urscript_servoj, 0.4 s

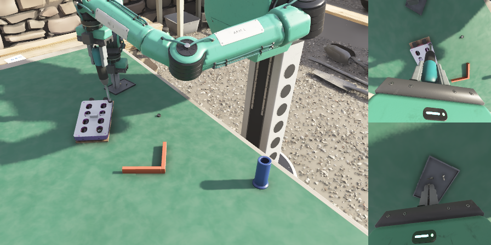R joints 90 62 -119 116 -104 64 -172, 474 -333 775, 0 0 -100, -75 66 0, 2. L joints 79 -10 -67 67 69 -109 100, 595 -158 992, -1 3 -100, -50 87 3, 33. Torso joints 600. Base. Camera 975 887 1527, -46 -66 -59, -82 57 0
servoj([1.5739, 1.0853, -2.0775, 2.0183, -1.8091, 1.1244, -2.9994]) # right
rq_move(251) # right
servoj([1.3814, -0.1658, -1.1612, 1.1616, 1.1980, -1.9082, 1.7493]) # left
rq_move(178) # left
set_torso([0.600])
set_base([0.000, 0.000, 0.0000])

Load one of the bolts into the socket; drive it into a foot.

rq_move(255) # right
servoj([1.3753, -0.1575, -1.1536, 1.1677, 1.2003, -1.8977, 1.7456]) # left
rq_move(200) # left
set_base([0.000, 0.000, 0.0003])
